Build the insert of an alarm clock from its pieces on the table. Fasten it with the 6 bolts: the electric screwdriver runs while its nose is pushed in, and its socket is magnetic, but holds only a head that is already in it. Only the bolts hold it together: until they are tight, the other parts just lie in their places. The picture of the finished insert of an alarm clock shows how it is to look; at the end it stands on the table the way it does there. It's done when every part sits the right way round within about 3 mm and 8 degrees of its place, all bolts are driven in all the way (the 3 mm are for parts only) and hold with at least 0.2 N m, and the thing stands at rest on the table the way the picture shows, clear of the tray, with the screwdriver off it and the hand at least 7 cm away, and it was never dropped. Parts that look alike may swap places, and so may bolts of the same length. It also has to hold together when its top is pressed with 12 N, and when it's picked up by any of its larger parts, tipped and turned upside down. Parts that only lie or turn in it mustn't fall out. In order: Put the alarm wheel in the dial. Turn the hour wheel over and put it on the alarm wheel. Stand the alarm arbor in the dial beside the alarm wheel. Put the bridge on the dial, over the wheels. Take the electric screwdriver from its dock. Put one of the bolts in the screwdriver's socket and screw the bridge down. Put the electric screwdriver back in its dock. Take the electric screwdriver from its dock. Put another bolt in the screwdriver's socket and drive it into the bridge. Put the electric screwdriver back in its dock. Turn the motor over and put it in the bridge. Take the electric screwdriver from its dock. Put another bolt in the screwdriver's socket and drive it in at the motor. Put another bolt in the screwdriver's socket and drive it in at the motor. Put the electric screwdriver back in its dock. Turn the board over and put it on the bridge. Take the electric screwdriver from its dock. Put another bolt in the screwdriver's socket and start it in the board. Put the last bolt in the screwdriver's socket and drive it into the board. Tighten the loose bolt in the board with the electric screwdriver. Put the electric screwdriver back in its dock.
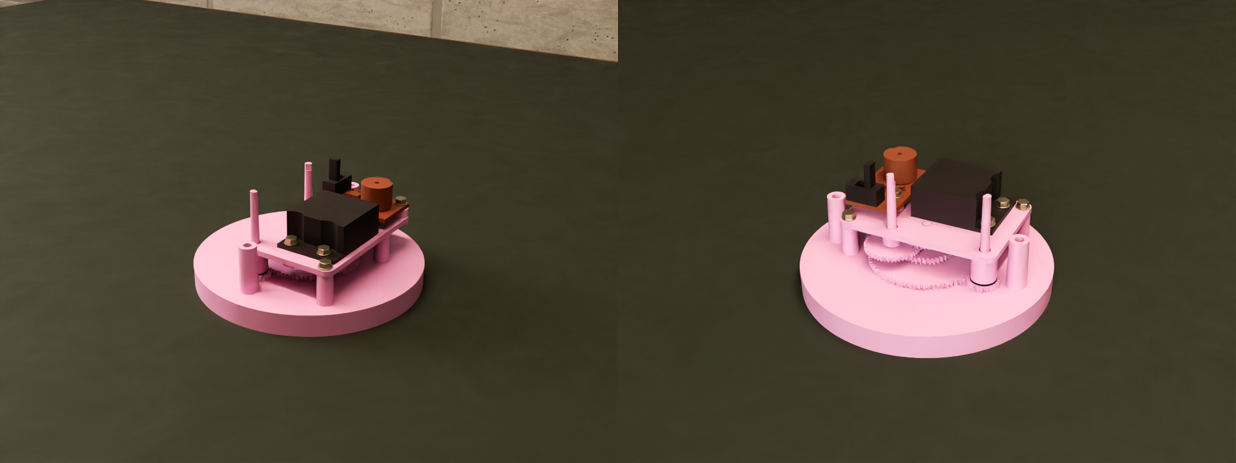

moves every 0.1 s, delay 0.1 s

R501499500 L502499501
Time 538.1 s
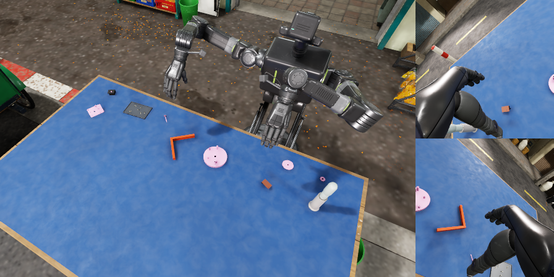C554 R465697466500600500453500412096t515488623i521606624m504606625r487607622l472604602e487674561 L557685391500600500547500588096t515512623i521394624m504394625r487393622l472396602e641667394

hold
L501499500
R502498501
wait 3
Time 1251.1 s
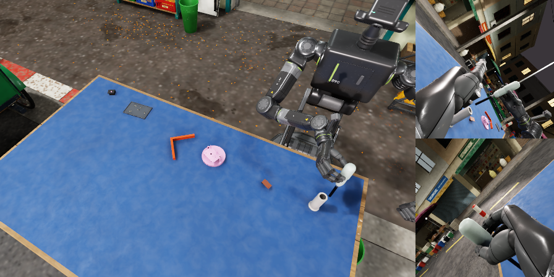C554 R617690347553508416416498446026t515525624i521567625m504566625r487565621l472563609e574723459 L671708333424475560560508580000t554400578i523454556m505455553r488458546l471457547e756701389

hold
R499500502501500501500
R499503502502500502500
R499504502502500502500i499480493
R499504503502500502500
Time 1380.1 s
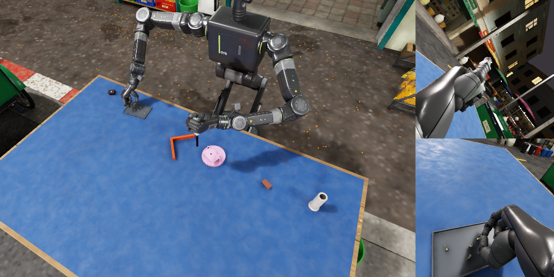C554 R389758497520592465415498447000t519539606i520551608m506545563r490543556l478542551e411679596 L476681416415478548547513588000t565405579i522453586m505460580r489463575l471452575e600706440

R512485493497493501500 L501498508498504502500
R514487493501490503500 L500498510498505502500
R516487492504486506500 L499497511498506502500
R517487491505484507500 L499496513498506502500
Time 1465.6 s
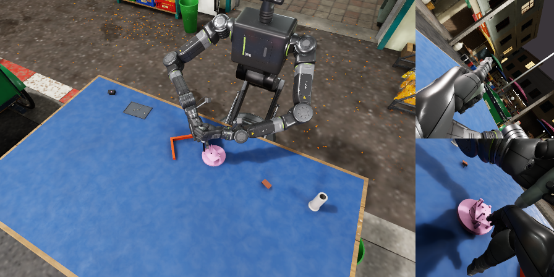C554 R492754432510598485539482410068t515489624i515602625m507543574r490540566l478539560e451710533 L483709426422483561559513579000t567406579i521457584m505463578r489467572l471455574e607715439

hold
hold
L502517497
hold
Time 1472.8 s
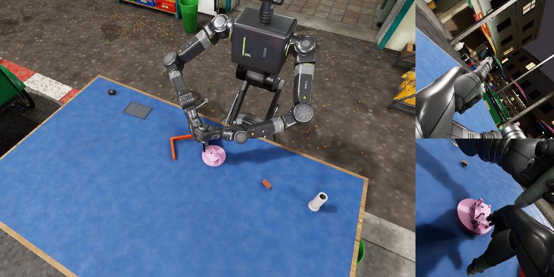C554 R492754431510598485539482410068t515489624i515602625m507543574r490540566l478539560e451710533 L483708425422481560559511580000t567406579i521457584m505463578r489467572l471455574e607713438

hold
hold
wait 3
L501498501
L501497501
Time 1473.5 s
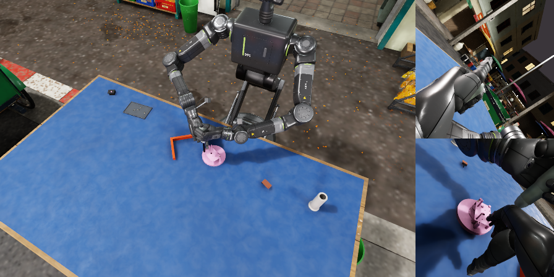C554 R492754431510598485539482410068t515489624i515602625m507543574r490540566l478539560e451710534 L483708426422481560559511580000t567406579i521457584m505463578r489467572l471455574e607714438

L501496500
Lr500499495
hold
hold
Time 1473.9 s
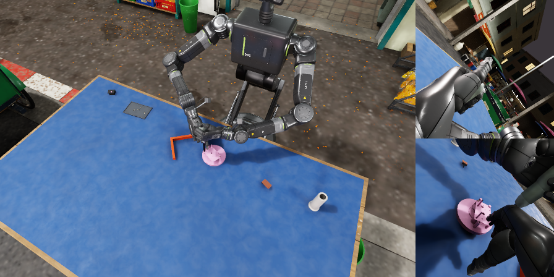C554 R492754431510598485539482410068t515489624i515602625m507543574r490540566l478539560e451710534 L483708425422480560559511580000t567406579i521457584m505463578r489467571l471455574e608713438

hold
hold
hold
hold
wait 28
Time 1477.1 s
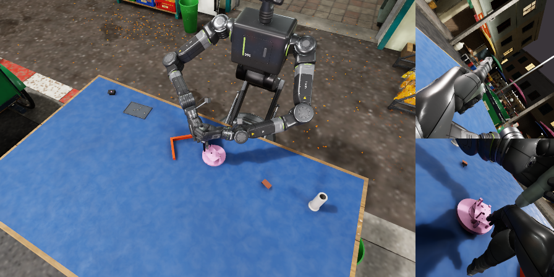C554 R492755431510598485539482410068t515489624i515602625m507543574r490540566l478539560e451710534 L483708425422480560559511580000t567406579i521457584m505463578r489467571l471455574e607714438

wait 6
Lr500499496
Li500501496
hold
Lm500499495
hold
hold
Li500501497m500499496r500499497
hold
hold
R503499502500502500500
R507500504500505500500
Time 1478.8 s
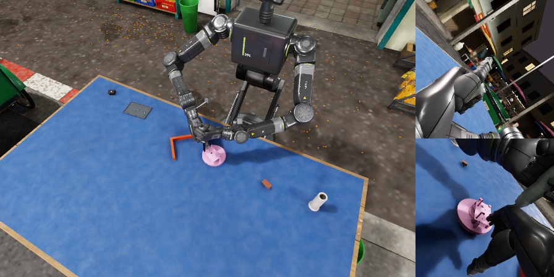C554 R492755432510598485538482409068t515489624i515602625m507543574r490540566l478539560e451710534 L483708425422480560559511580000t567406579i521457584m505463578r489467572l471455574e607714438

R508505505500506500500
R505512503
R501513501
hold
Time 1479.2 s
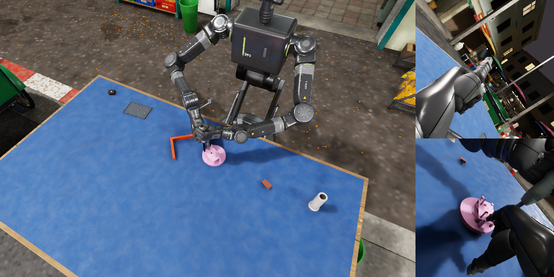C554 R494758432510598484533481408069t515489624i515603624m507543574r490540566l478539560e452713535 L483708425422480560559511580000t567406579i521457584m505463578r489467572l471455574e607714438

L500495501
R501503502 L501492502
L501488502
L501487503t496498500m500500497
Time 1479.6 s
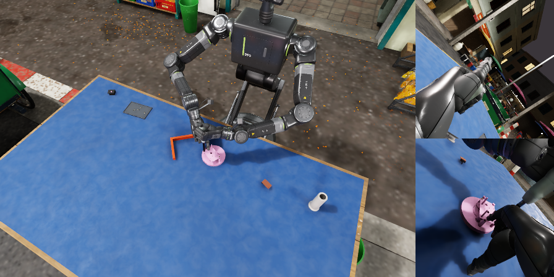C554 R494758433510598483533480408068t515489624i515602625m507543574r490540566l478539560e452713536 L483707425422482560559512580000t565405579i521457585m505464577r489468574l471454578e608713437

L500485503t495497499
L501487501t493497499i500501498
R501498500i501500500 L501490500t494497499i500501498m500500498
R501490500 L501493500t495498499
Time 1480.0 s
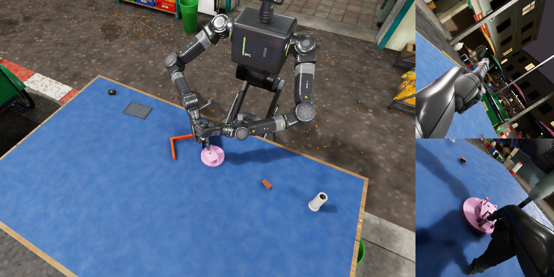C554 R494759433510598484533481408069t515489624i515604624m507543574r490540566l478539560e452713535 L483702426422480560559511580000t558402578i521458581m505464574r489467570l471455574e608711437

R501482500 L501495500t496498499m500500498
R501476501 Li500501498m500500498
R501475502 L501498501
R501475502 Lm500500498r500500498
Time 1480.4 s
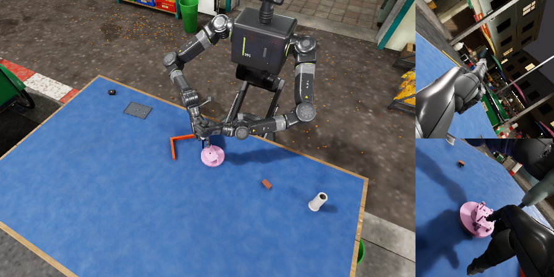C554 R494750433510598484534482408068t515489624i516601625m507543574r490540566l478539560e451710535 L483701426422480560559511580000t555400578i521459580m505464573r489467570l471455574e609711436

R501481502
R501490501 Li500501498m500500498
Lr500500497
Lm500500498
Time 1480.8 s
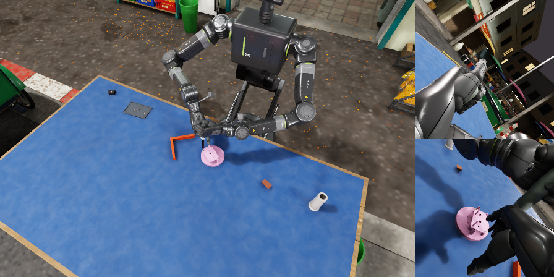C554 R494746433509598485533482407068t515489624i516601625m507543574r490540566l478539560e450708534 L483701425422480560559511580000t555400578i521460580m505465573r489468569l471456574e608711436

hold
Li500501498m500500498
hold
hold
Lm500500498
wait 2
Lm500500497
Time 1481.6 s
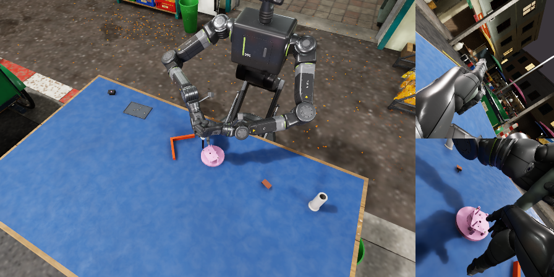C554 R494746433510598485534482407068t515489624i516601625m507543574r490540566l478539560e450708534 L483701426422480560559511580000t555400578i521460579m505466572r489468569l471456574e608711436

hold
hold
Li500501498
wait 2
L501496501i500499498m500498499r500498499
L501492501i500500497m500498498l500500498
L502486500
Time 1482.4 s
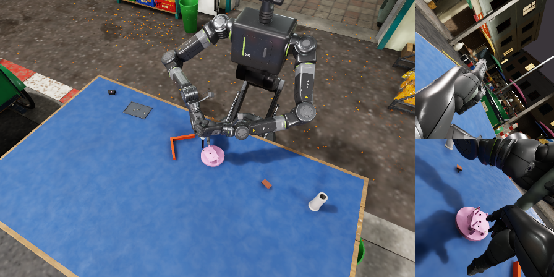C554 R494746433510598485533482407068t515489624i516601625m507543574r490540566l478539560e450708534 L483700426422480560559511580000t555400578i521460579m505465572r489468569l471456574e609710436

L502482500i500501496m500501495r500500495
L502481500
L500483501
L500489501i500501496m500500496l500500498
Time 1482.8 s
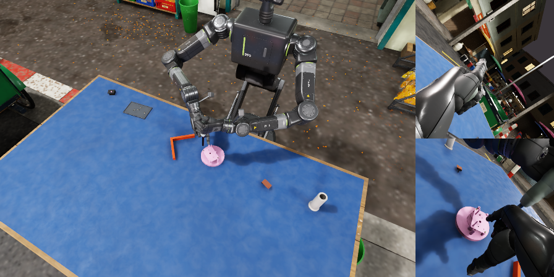C554 R494746433510598485534482407068t515489624i516601625m507543574r490540566l478539560e450708534 L483693425422480560559511580000t555400578i521461578m505466570r489469567l471456573e609707434

Lt502501501m500500496
L501497501499500500500t505502501l500500498
Lt508503502i500501496m500500496r500500496
Lt508504502l500500498
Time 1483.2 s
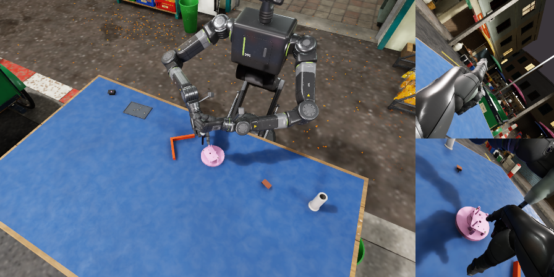C554 R494746433510598485533482407068t515489624i516601625m507543574r490540566l478539560e450708534 L483692425422481560559511580000t559402579i521462577m505467570r489469567l472457573e609706434

Lm500500496
Lt502501500l500500498
Li500501496m500500496r499499496
hold
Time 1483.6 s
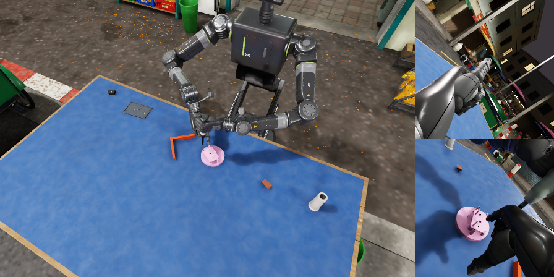C554 R494746433510598485533482407068t515489624i516601625m507543574r490540566l478539560e450708534 L483692425422481560559511580000t565404580i521462576m505467569r489470566l472457573e609706434

Lm500500496l500500498
hold
Lm500500496r500499496
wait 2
Lm500500496
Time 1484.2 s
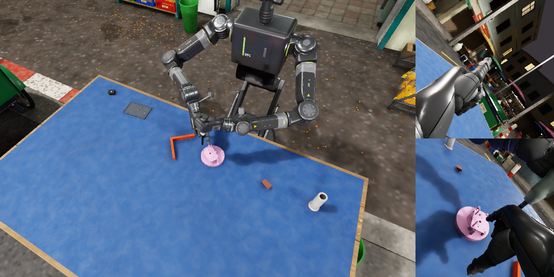C554 R494746433510598485533482407068t515489624i516601625m507543574r490540566l478539560e450708534 L483692425422481560559511580000t565404580i521463576m506468568r489470566l472458573e609706434

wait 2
Li500501496
hold
Lm500500495
Ll500500498
Lr500499496
hold
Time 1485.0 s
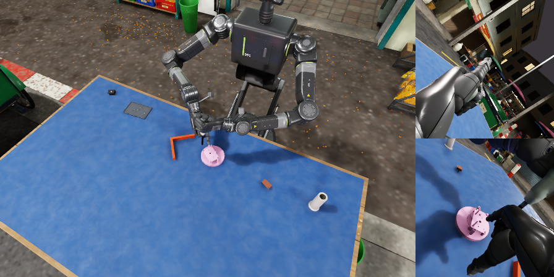C554 R494746433510598485533482407068t515489624i516601625m507543574r490540566l478539560e450708534 L483692425422481560559511580000t565404580i521463575m506468568r489470566l472458573e609706434

Ll500500497
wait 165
R501497501
R501492501
R501487502
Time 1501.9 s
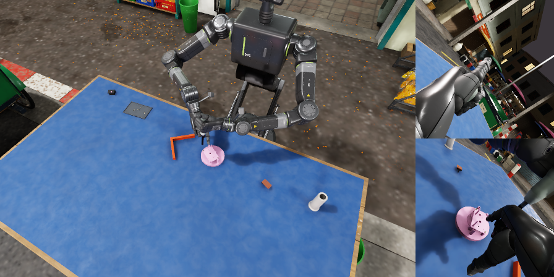C554 R494745433510598485534482407068t515489624i516601625m507543574r490540566l478539560e450708534 L483692425422481560559511580000t565404580i521463575m506468568r489470565l472459572e609706434

R504483506
R506482512
R510484519
R512489523
